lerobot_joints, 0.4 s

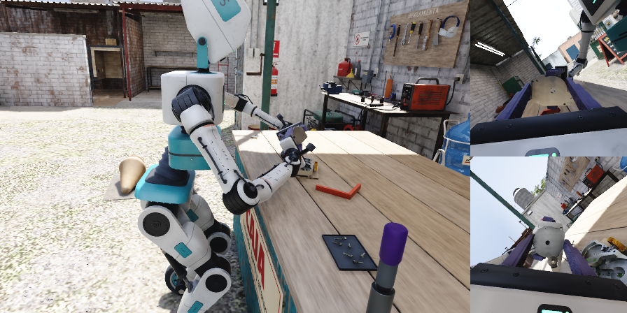R joints 32 30 -57 102 -33 22 -43, 453 100 153, 24 96 16, 54 1 -84, 74. L joints 62 56 -87 82 6 72 -144, 453 121 168, -7 -98 17, -89 -1 -45, 86. Torso joints 267. Base. Camera 166 -1172 479, 2 95 -31, 100 -2 3
{"right_j1.pos": 32.1, "right_j2.pos": 30.4, "right_j3.pos": -57.1, "right_j4.pos": 101.6, "right_j5.pos": -32.7, "right_j6.pos": 22.0, "right_j7.pos": -43.5, "right_grip.pos": 58, "left_j1.pos": 61.6, "left_j2.pos": 55.9, "left_j3.pos": -86.7, "left_j4.pos": 81.6, "left_j5.pos": 5.8, "left_j6.pos": 72.4, "left_j7.pos": -144.3, "left_grip.pos": 67, "t1.pos": 267.0, "forward.pos": 0.0, "left.pos": 0.0, "turn_left.pos": 0.0}

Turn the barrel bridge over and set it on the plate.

{"right_j1.pos": 31.8, "right_j2.pos": 30.2, "right_j3.pos": -56.8, "right_j4.pos": 101.5, "right_j5.pos": -32.5, "right_j6.pos": 22.2, "right_j7.pos": -43.7, "right_grip.pos": 50, "left_j1.pos": 61.6, "left_j2.pos": 55.8, "left_j3.pos": -86.7, "left_j4.pos": 81.6, "left_j5.pos": 5.8, "left_j6.pos": 72.4, "left_j7.pos": -144.4, "left_grip.pos": 75, "t1.pos": 267.1, "forward.pos": 0.0, "left.pos": 0.1, "turn_left.pos": 0.0}
